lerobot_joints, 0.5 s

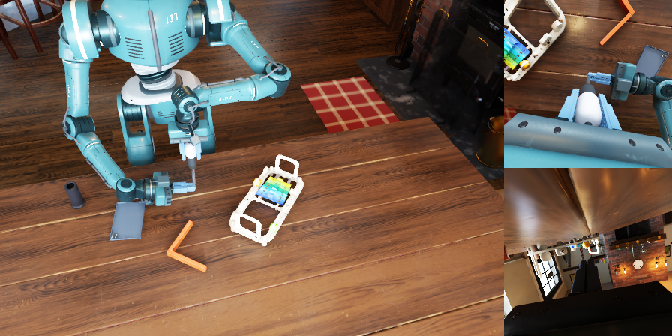R joints 17 15 -36 73 105 -61 85, 419 34 64, 0 98 -20, -100 0 0, 2. L joints 74 23 -79 102 77 -97 69, 420 46 212, 0 -1 -100, -13 -99 1, 34. Torso joints 445. Base. Camera 1309 -23 1074, -66 20 -72, 26 96 2
{"right_j1.pos": 17.5, "right_j2.pos": 15.2, "right_j3.pos": -35.5, "right_j4.pos": 72.9, "right_j5.pos": 105.1, "right_j6.pos": -60.8, "right_j7.pos": 84.7, "right_grip.pos": 2, "left_j1.pos": 74.0, "left_j2.pos": 23.2, "left_j3.pos": -78.5, "left_j4.pos": 102.4, "left_j5.pos": 76.5, "left_j6.pos": -97.5, "left_j7.pos": 69.3, "left_grip.pos": 31, "t1.pos": 444.8, "forward.pos": 0.0, "left.pos": 0.0, "turn_left.pos": 0.0}

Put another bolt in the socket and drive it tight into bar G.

{"right_j1.pos": 17.5, "right_j2.pos": 15.2, "right_j3.pos": -35.5, "right_j4.pos": 73.0, "right_j5.pos": 105.2, "right_j6.pos": -60.9, "right_j7.pos": 84.7, "right_grip.pos": 0, "left_j1.pos": 75.0, "left_j2.pos": 22.9, "left_j3.pos": -79.8, "left_j4.pos": 101.8, "left_j5.pos": 77.2, "left_j6.pos": -96.8, "left_j7.pos": 47.6, "left_grip.pos": 0, "t1.pos": 444.9, "forward.pos": -0.1, "left.pos": -0.2, "turn_left.pos": 0.0}
